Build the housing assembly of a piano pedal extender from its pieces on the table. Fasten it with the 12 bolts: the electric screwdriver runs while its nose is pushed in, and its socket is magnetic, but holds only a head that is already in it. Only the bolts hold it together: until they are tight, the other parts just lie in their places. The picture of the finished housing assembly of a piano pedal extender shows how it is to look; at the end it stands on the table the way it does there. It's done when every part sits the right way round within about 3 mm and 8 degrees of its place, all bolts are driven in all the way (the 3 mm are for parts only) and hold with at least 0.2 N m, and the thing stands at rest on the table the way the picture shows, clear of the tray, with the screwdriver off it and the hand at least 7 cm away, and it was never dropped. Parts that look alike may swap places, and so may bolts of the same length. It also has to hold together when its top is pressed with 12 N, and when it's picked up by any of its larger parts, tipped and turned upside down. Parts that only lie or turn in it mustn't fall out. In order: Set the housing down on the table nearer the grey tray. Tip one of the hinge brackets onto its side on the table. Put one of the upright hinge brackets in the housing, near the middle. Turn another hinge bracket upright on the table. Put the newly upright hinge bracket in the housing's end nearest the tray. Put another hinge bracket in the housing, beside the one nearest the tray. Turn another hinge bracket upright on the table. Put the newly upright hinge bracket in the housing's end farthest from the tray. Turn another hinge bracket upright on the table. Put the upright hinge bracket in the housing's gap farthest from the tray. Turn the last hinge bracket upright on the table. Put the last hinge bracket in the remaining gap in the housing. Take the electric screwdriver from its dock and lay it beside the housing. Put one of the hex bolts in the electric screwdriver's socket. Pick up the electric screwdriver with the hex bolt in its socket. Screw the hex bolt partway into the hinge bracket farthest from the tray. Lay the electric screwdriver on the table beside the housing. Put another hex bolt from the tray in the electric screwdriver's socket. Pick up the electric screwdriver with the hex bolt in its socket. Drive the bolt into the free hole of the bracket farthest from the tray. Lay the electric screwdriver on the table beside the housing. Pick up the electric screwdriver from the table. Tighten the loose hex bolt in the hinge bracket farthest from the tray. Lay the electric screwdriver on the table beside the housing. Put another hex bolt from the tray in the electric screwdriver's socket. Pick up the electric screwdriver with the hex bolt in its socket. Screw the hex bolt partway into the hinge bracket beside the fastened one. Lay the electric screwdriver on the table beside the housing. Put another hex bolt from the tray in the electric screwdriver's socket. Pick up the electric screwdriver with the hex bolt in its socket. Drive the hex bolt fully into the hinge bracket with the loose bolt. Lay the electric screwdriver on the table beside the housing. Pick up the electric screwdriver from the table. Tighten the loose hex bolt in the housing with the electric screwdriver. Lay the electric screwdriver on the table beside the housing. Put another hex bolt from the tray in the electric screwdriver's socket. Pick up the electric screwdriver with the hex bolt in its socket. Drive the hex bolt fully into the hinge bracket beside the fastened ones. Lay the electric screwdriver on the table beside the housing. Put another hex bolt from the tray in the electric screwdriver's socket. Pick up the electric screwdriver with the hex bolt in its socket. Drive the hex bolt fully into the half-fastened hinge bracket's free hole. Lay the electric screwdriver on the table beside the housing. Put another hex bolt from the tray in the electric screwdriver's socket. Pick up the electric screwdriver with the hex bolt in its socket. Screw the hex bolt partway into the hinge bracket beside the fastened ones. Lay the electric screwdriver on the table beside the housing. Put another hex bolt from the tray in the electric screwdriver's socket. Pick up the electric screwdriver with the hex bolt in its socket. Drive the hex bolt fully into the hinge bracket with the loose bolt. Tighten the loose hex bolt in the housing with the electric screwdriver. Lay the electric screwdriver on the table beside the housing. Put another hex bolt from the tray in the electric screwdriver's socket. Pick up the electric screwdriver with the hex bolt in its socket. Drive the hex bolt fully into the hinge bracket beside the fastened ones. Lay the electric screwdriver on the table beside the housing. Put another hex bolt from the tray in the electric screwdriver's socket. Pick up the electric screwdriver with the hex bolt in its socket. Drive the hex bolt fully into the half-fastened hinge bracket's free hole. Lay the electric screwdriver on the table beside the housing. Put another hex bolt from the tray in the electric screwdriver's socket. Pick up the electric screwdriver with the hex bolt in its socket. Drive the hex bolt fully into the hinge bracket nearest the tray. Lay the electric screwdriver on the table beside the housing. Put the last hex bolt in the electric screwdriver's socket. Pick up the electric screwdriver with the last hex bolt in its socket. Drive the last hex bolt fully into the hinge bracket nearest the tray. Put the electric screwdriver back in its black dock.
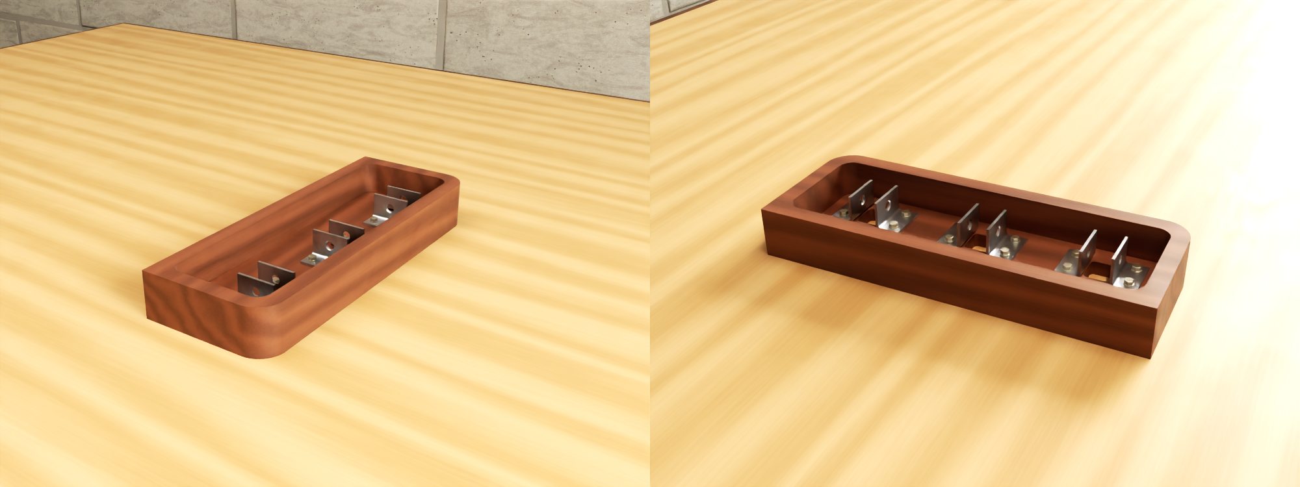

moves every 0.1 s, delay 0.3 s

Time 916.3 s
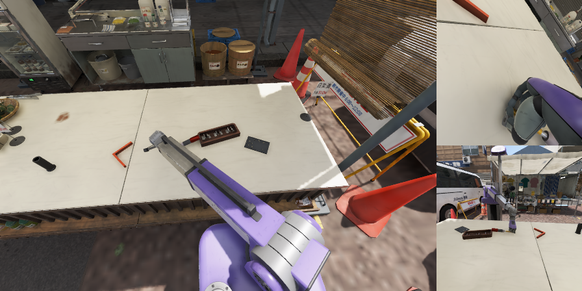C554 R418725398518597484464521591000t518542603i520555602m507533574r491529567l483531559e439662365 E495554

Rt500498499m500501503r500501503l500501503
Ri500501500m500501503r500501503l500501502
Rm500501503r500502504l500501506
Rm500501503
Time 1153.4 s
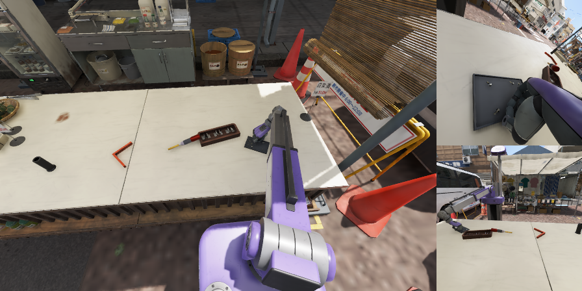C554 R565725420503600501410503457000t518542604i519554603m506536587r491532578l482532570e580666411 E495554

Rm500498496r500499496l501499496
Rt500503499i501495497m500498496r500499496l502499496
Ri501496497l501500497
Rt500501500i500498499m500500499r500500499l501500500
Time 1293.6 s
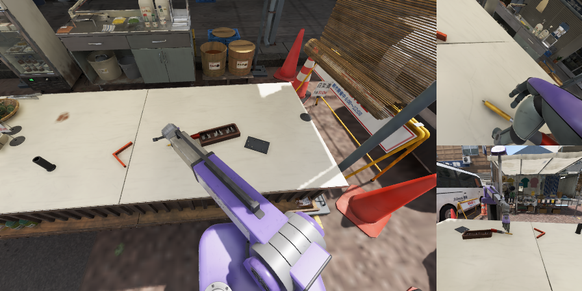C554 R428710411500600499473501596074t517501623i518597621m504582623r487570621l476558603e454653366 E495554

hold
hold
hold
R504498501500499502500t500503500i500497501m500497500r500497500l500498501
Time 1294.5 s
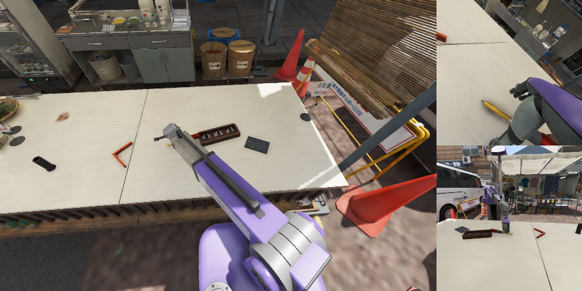C554 R429709412497600499471500596093t515493622i521601620m504602623r488603620l472599600e457653367 E495554

R521498506502494517500t500510500i500490501m500489500r500490500l500495502
R521498505502494517500t500505500i500498501m500499500r500496500l500494502
R521499505501494517500t501516498i500493500m500498499r500497500l500494502
R521499505501494517500t502528494i499486500m500494499r500498500l500495502
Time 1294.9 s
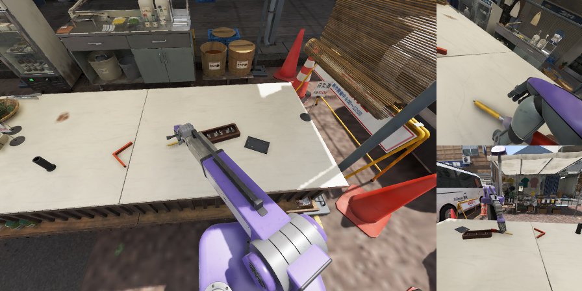C554 R437707414477597502465490593068t515506622i521589623m504589623r488589620l472592603e473654367 E495554

R521500506501494517500t502532491i499482499m500490498
R522501506501494515500t501522493i500485498m500490499
R519501506500496512500t498478505i501510500m500502501
R512500503t498471507m500505501
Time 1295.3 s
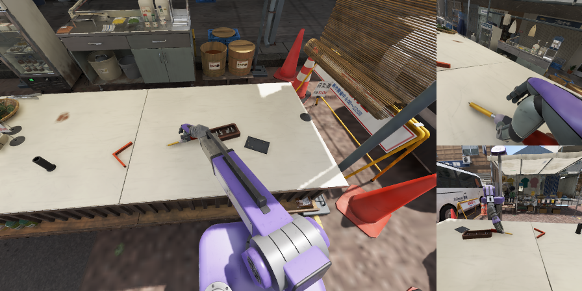C554 R443706416457590501461480590044t516523621i521579623m504584623r488584620l472586605e489660370 E495554

hold
hold
hold
hold
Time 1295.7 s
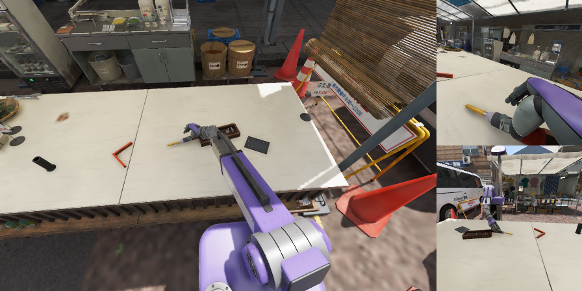C554 R449706418443582499460473587040t516524621i521577623m504580623r488583620l472584606e499665374 E495554

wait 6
R501501499
R501507498501500499500
R501514497502500498500
R500519499
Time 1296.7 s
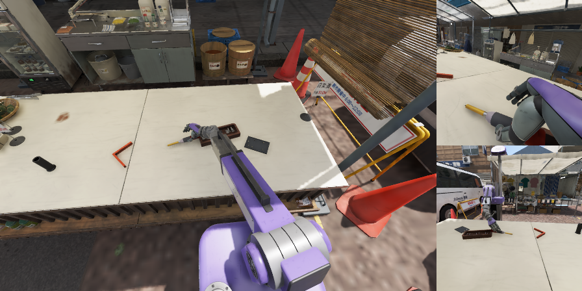C554 R449706418443582499460473588054t515513622i521582623m504582623r488583620l472584606e499665374 E495554

R500520502
R499517504
R499514503
R499510502
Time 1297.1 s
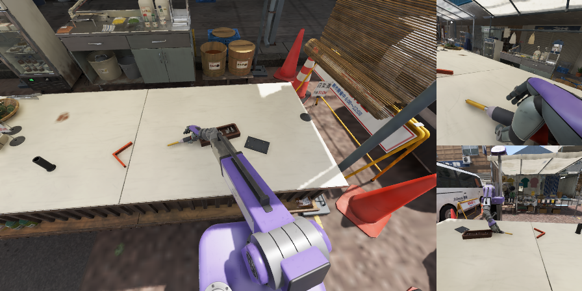C554 R449711418444583500459473587054t515513622i521582623m504582623r488583620l472584606e499669373 E495554

R500507502t500501500i500502499m500498500r500498500l501498500
Rt500504500i500498499m500495500r500495500l501495501
Ri500498500l500496501
Rt500504500i500494500m500496500r500496500l500499500
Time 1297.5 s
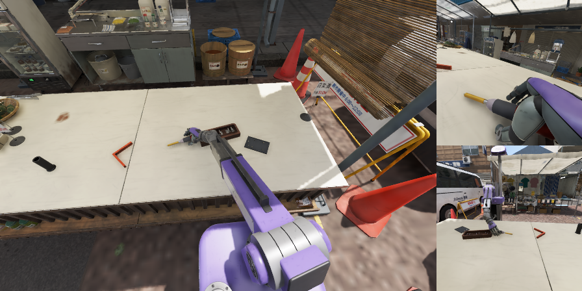C554 R449717419444583500459473587054t515513622i521582623m504582623r488583620l472584606e498675375 E495554

Ri500495500l500498500
hold
Rt500501500
Ri500498500m500499500
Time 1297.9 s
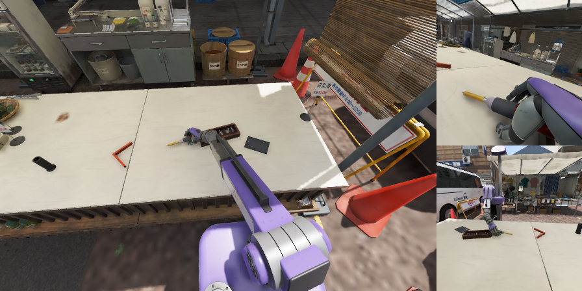C554 R449718420445583500459473587047t515517622i521580623m504577623r488578620l472580607e498675375 E495554

Rt500506499i500495500m500497500
Rt500512497i500492499m500496499
Rt500508499i500495500m500496500r500493500l500494501
Rt501510498i500493499m500495499
Rt501508499i500494500m500495500
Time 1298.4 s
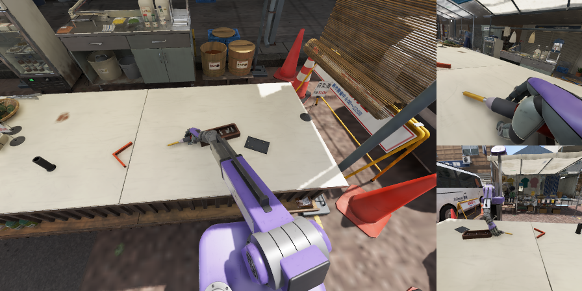C554 R449718420445583500459473587038t516521621i521574623m504574623r488577620l473578607e498675375 E495554

Rt501508498i500494499m500495499
Rt500507498i499495499m500495499r500494500l500493500
Rt499493502i500505501m500502501r499500500l499500500
Ri500507501m500501501r500498500l500498500
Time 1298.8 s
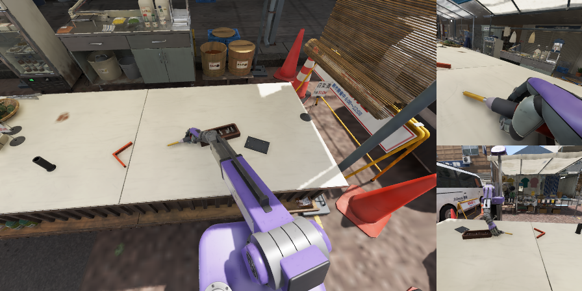C554 R449718420445583500459473587022t516531620i521565622m504569622r488570620l473573608e498675375 E495554

Rt500495502r500498500l500498500
Rt500505499i500499500l500497500
Rt501512497i500495499m500498499
Rt501515496i500492499m500497499
